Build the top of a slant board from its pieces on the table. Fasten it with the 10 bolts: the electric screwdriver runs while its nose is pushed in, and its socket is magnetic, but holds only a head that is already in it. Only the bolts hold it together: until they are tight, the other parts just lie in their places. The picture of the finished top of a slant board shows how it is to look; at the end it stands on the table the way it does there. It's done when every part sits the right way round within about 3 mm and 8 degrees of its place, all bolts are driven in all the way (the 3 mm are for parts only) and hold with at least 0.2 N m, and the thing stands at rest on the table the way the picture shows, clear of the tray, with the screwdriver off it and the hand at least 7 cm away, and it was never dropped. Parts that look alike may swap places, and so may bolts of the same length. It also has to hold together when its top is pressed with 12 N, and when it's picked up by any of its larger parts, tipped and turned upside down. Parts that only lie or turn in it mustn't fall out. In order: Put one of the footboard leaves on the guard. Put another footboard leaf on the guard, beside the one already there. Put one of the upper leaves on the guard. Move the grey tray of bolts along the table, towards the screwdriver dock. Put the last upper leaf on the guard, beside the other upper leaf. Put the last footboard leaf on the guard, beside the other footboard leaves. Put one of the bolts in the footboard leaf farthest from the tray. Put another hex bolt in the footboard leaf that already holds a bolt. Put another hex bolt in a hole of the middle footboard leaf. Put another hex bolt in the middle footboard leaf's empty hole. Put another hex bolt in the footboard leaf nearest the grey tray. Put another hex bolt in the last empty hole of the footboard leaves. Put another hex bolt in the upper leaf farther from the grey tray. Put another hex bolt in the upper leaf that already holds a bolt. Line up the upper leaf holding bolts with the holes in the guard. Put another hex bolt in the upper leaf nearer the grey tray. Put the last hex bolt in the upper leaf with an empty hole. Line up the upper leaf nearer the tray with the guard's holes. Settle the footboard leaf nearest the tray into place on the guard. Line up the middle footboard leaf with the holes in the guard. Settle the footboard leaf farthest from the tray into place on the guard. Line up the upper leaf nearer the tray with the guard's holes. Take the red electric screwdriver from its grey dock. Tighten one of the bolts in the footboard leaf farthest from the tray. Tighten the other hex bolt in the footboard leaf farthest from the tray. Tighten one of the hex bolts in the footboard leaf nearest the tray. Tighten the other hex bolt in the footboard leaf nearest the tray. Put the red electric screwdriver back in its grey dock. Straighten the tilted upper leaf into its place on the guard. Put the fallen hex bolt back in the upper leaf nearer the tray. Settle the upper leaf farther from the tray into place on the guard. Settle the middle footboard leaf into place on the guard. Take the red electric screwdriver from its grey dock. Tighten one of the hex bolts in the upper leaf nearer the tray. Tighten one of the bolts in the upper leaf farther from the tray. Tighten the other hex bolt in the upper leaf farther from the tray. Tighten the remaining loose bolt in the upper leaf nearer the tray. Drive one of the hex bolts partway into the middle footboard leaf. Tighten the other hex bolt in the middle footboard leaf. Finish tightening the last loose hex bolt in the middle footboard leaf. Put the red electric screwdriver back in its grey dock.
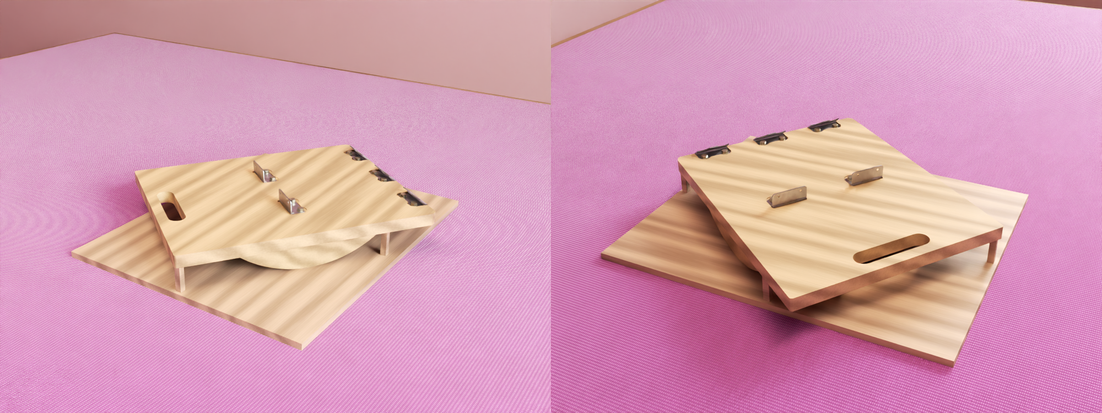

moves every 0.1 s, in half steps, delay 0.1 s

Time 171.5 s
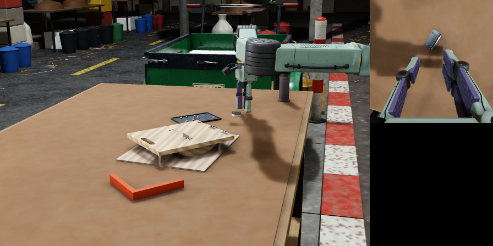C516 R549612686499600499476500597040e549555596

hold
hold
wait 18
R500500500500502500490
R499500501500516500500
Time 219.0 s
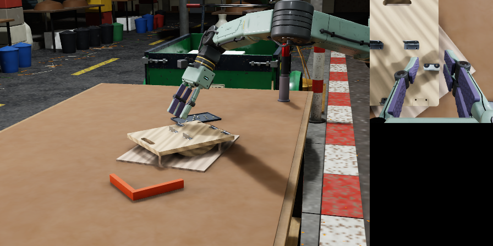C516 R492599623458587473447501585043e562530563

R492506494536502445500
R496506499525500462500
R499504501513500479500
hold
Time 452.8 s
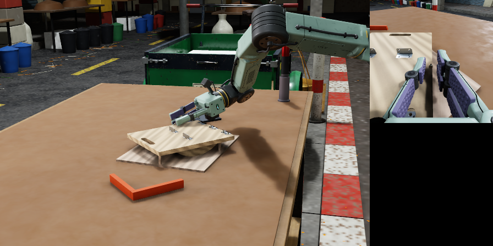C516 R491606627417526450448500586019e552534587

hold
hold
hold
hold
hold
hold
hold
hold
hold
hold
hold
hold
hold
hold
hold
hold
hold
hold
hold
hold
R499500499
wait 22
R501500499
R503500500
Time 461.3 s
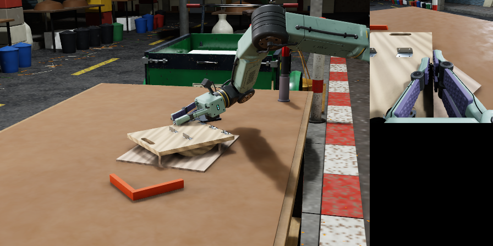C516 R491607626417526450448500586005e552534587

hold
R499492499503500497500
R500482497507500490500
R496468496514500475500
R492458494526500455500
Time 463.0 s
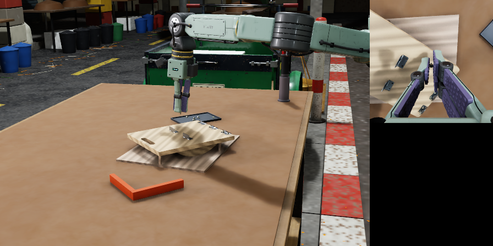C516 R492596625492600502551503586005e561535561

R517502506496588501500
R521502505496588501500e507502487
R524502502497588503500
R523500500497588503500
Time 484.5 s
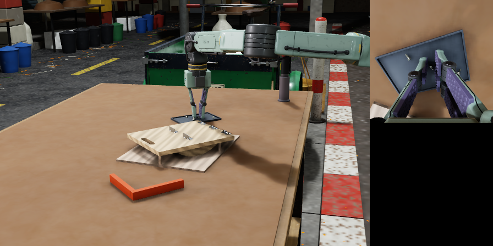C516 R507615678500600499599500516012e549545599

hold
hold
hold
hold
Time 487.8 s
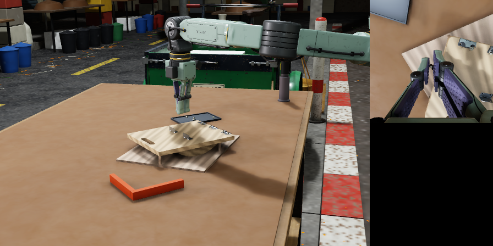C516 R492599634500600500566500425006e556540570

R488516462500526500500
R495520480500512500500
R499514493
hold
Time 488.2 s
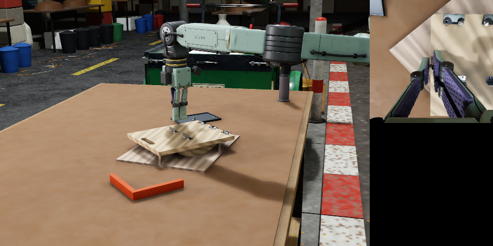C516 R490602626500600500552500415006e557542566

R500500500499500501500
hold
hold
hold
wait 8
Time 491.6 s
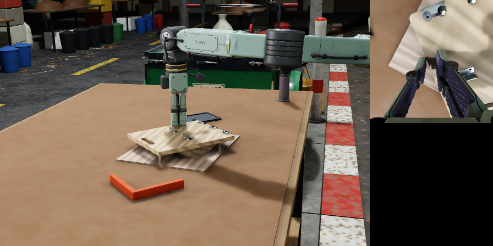C516 R490605625500600500520500402020e558544565

R499494501
R499482501500498500500
R500478503500482500500
R499488504500458500500
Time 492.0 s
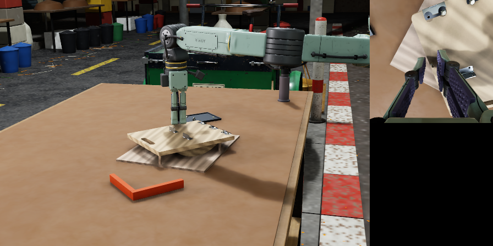C516 R490603625500600500521500402019e557544565

R497496506500436500500
R496500504500422500500
R496498504500414500500
R497498503500414500500
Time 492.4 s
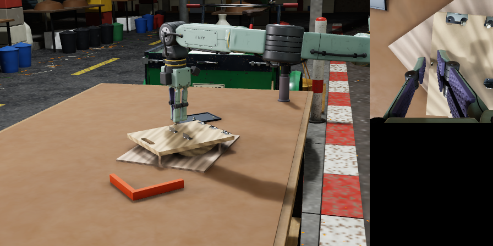C516 R489602626500600500565500424019e557542566

R496498501499414501500
R496498501499414501500
R496500501500414500500
R496500501500416500500
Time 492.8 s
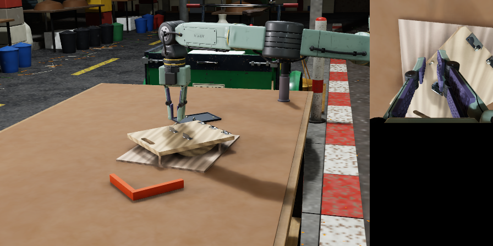C516 R488602626500600499597500476019e557540567

R496500499500412500500
R494500497500412500500
R496500496501412501500
R496500499500414500500
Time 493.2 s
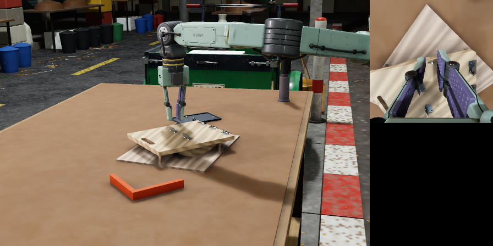C516 R487602626500600500592500538019e557539568

R496500499500416500500
R494500497500412500500e499500501
R496500496500414500500
R497500494500416500500
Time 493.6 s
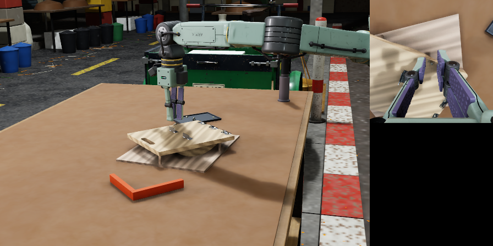C516 R486602625500600500552500585019e557538569

R499502496500414500500
R500500494500412500500
R500500494500414500500
R500500494500414500500
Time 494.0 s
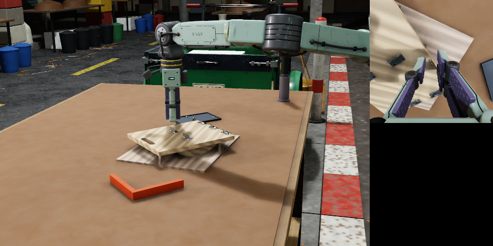C516 R486602624500600500492500600019e557536569

R503504497494426514500
R506510500483454537500
R510512504471478553500
R511510506467492558500e514460500
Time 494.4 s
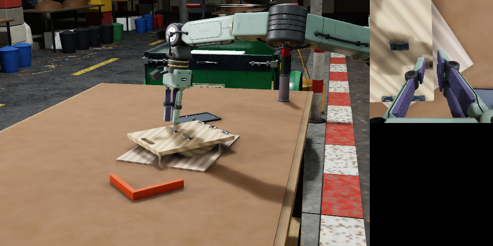C516 R487603624484598490450501587019e559531567

R508508506465498559500e504480510
R506506503465500559500e490502518
R506504506465500559500e481516529
R507506507465500559500
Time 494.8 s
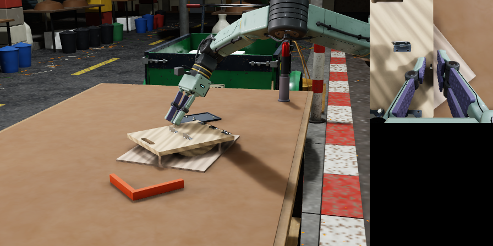C516 R489605625446577467448500586019e560526568

R506508506465500556500
R504506504467500552500
R506506503471500545500
R504504501478500535500e481522555
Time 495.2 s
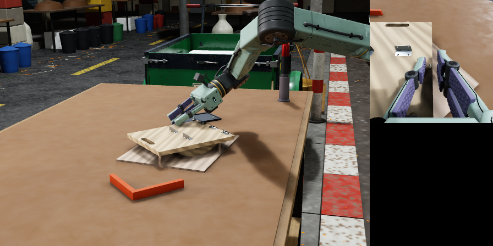C516 R490606626421541453449500586019e555530580

R501502501487498521500e490508541
hold
hold
R500498497500500500500
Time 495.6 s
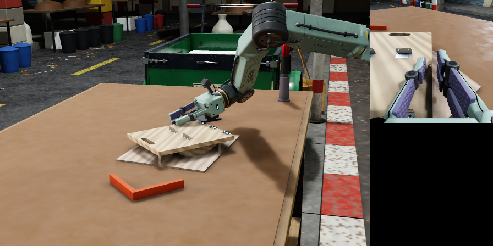C516 R490606626417526450448500586019e552533588

hold
R500500500
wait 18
R501500501
R504502501
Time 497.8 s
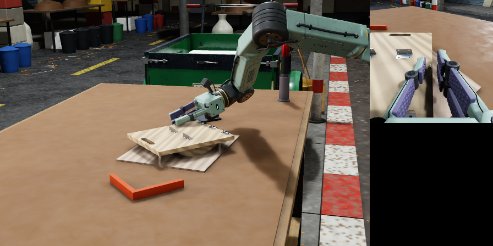C516 R490606626417526450448500586019e552533588

R506502503
hold
hold
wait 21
R500500500500500500481
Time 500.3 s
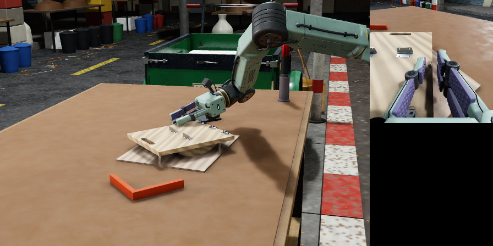C516 R491606627417526450448500586019e552533588

hold
hold
hold
hold
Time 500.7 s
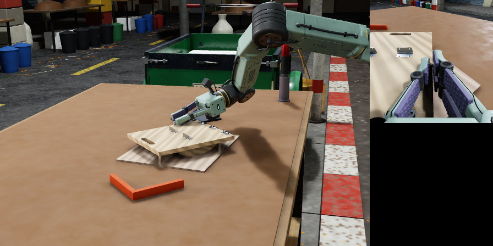C516 R491606627417526450448500586006e552533588

hold
hold
hold
hold
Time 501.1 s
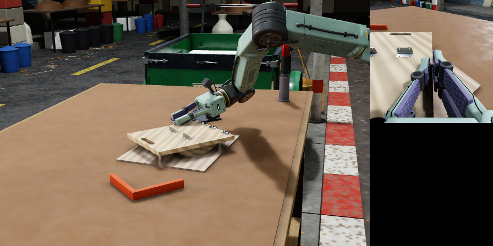C516 R491606627417526450448500586005e552533588

hold
hold
hold
hold
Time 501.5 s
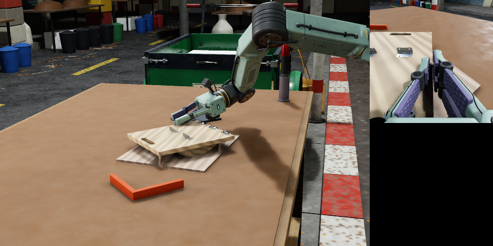C516 R491606627417526450448500586005e552533588

hold
hold
hold
hold
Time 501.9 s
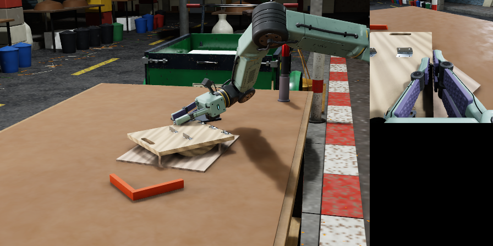C516 R491606627417526450448500586005e552533588

hold
R500498500
R500488500501500496500
R499476499506500489500
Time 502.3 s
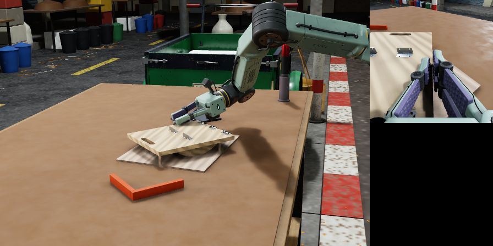C516 R491606627417527450448500586005e552533588

R496466496517498472500
R497464497527502454500e532458421
R503464497533514442500e543490380
R510470496533530442500e550512365
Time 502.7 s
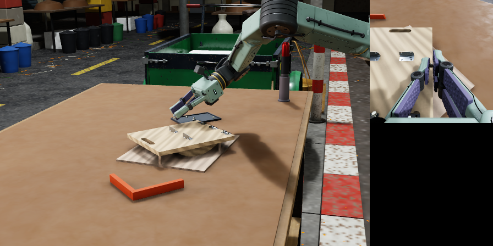C516 R491599626427552456449501586005e556526579

R518482496529548447500
R525492500523560455500
R528500503519564456500
R528500506515564455500
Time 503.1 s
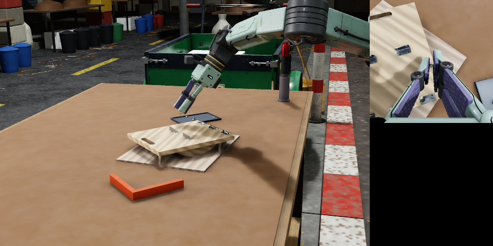C516 R495596626443582492482498598005e568527554

R527500507510564453500e516536468
R525502509506562452500
R527506510501562452500
R527506513496560453500
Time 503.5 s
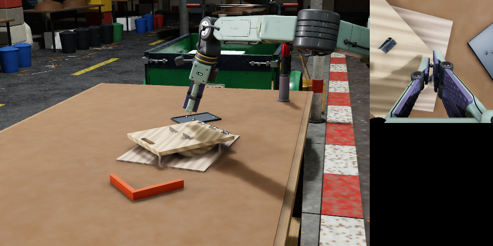C516 R500596627476596516524490597005e572533546

R524514513492552460500
R520522512491540467500
R513530507493524482500
R506530503
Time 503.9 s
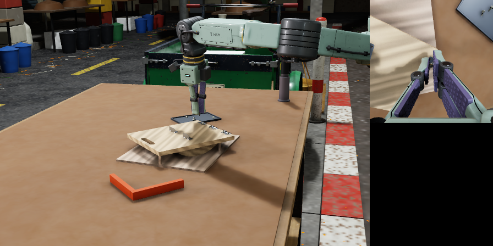C516 R505599630507599514552484584005e564538555

R500520500
hold
hold
hold
hold
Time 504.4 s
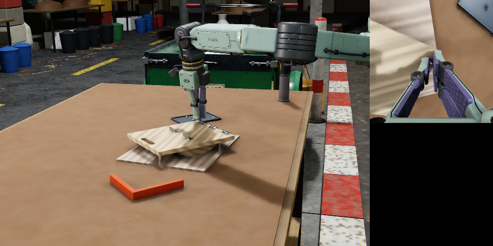C516 R505603630508599513553484583005e563540556

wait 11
R500502500
R500506500
R500510500
R501510499
R501506499
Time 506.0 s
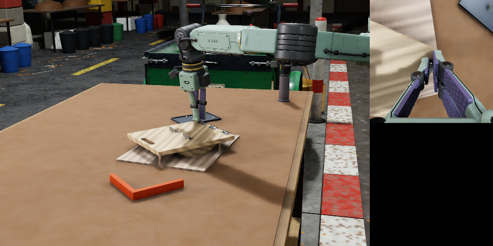C516 R505604630508599513553484583005e563540556

R500504500
hold
R500504500
hold
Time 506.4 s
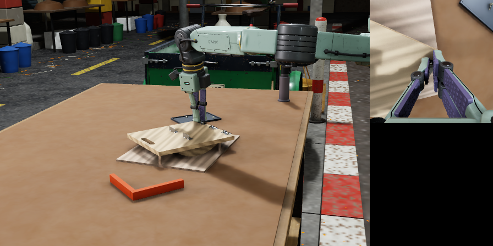C516 R505604629508599513553484583005e563541556

R497504500
R496504501
R497504500
hold
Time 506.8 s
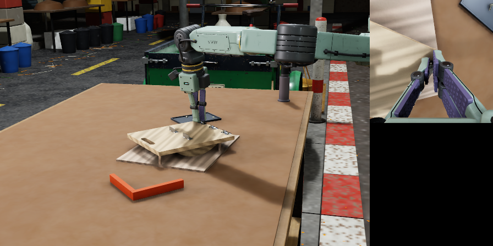C516 R505605630508599513553484583005e563541556

R499500501
R499500501
R501500499
R501500496
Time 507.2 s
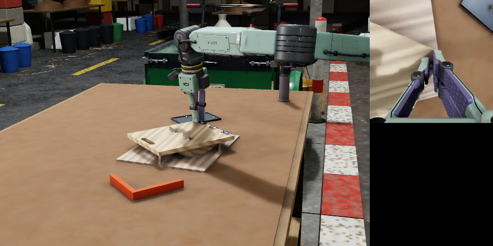C516 R505605630508599513553484583005e562541556

R500500497
R499500499
R499500499
hold
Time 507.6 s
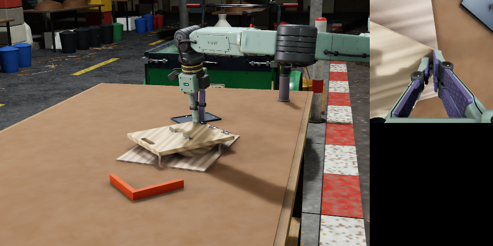C516 R505605629508599513553484583005e563541556

R500502497
R503502497
R501502499
R503502500
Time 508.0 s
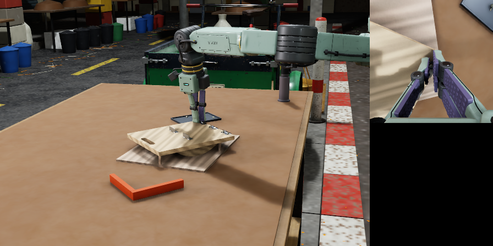C516 R505605629508599514553484583005e563541556

R500502500
R499502501
R497502500
hold
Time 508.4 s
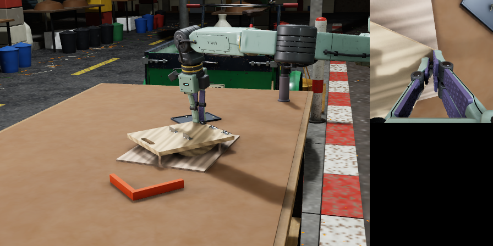C516 R505605629508599513553484583005e563541556

R499502499
R500502497
hold
hold
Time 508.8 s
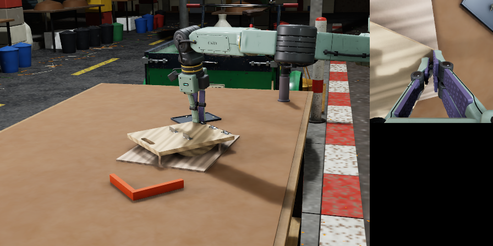C516 R505605629508599514553484583005e563541556

hold
hold
hold
hold
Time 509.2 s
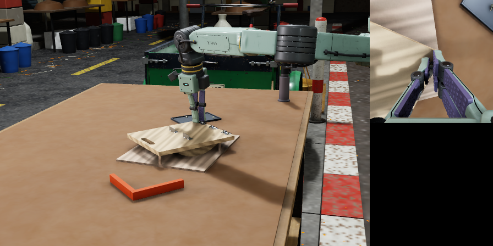C516 R505605629508599514553484583005e563541556

hold
hold
hold
hold
